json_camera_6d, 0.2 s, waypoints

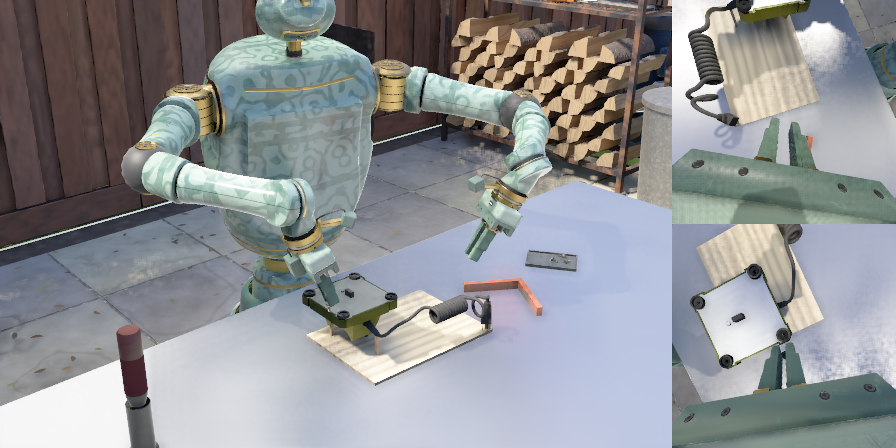R -10 131 1504, 34 80 49, 41 35 -84, 7. L 279 57 1693, -46 84 29, -13 -39 91, 15. Base. Camera 1623, -2 -92 -40
{"right": {"position": [-0.010, 0.131, 1.504], "rotation": [0.848, -0.487, 0.210, 0.409, 0.348, -0.844], "gripper": 0.007}, "left": {"position": [0.279, 0.057, 1.693], "rotation": [-0.879, -0.382, -0.286, -0.127, -0.390, 0.912], "gripper": 0.015}, "base": [0.000, 0.000, 0.000]}

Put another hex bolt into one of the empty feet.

{"right": {"position": [-0.009, 0.135, 1.504], "rotation": [0.852, -0.478, 0.214, 0.409, 0.350, -0.843], "gripper": 0.000}, "left": {"position": [0.320, 0.053, 1.730], "rotation": [-0.927, -0.229, -0.296, -0.174, -0.435, 0.883], "gripper": 0.015}, "base": [0.000, 0.001, 0.000]}
